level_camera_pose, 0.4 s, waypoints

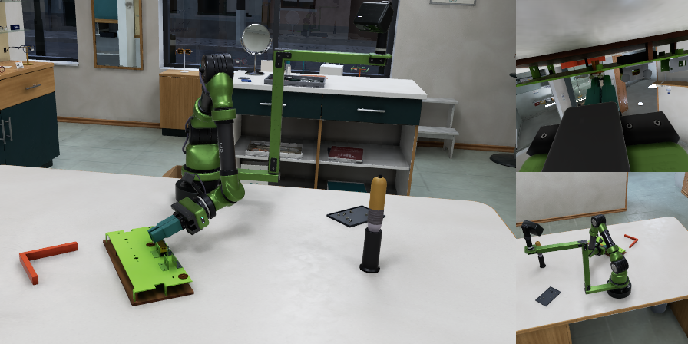R -223 556 1208, -79 34 -51, 55 0 -84, 6. Camera 612, 1 31 95, 100 -4 0
R444639552421534449555500416006

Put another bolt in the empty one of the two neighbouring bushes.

R444640552421534449555500416000
